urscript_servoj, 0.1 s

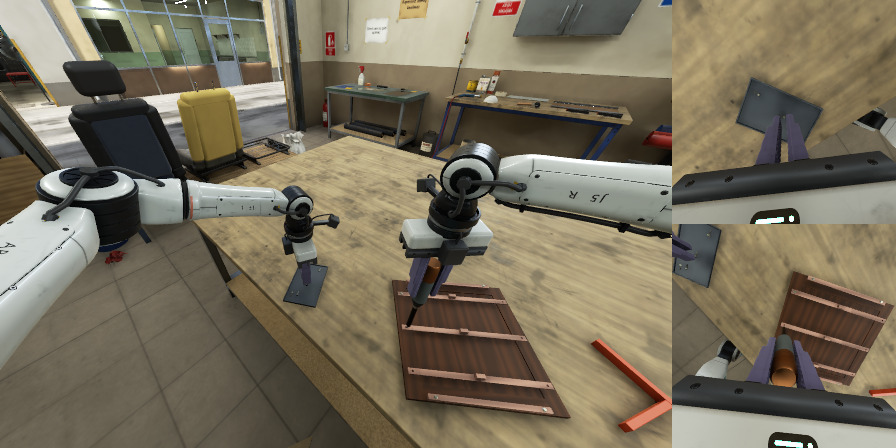R joints 101 28 -100 97 -81 84 53, 460 -103 940, 0 0 -100, 25 -97 0, 30. L joints 90 28 -111 75 -84 69 -13, 542 183 802, 0 0 -100, -86 -52 0, 10. Torso joints 349. Base. Camera 154 17 1330, 77 15 -62, 20 -98 0
servoj([1.7676, 0.4963, -1.7430, 1.6991, -1.4101, 1.4743, 0.9318]) # right
rq_move(195) # right
servoj([1.5693, 0.4946, -1.9453, 1.3149, -1.4707, 1.2053, -0.2271]) # left
rq_move(235) # left
set_torso([0.349])
set_base([0.000, 0.000, 0.0000])

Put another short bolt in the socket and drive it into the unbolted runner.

servoj([1.7711, 0.4971, -1.7407, 1.6994, -1.4067, 1.4775, 0.9312]) # right
rq_move(254) # right
servoj([1.5845, 0.4852, -1.9615, 1.3043, -1.4499, 1.2022, -0.4881]) # left
set_torso([0.348])
set_base([0.000, 0.000, 0.0003])
